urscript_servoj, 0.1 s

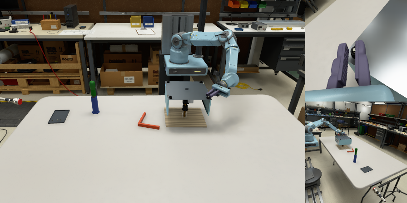R joints -46 75 -47 77 136 -48 145, 745 71 216, 59 -78 -19, -80 -60 0, 12. Torso joints 590. Base. Camera 1881 -295 811, -87 4 -49, 4 100 1
servoj([-0.7984, 1.3023, -0.8280, 1.3525, 2.3760, -0.8428, 2.5331])
rq_move(212)
set_torso([0.590])
set_base([0.000, 0.000, 0.0000])

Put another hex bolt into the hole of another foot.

servoj([-0.8024, 1.2936, -0.8312, 1.3629, 2.3716, -0.8391, 2.5322])
rq_move(180)
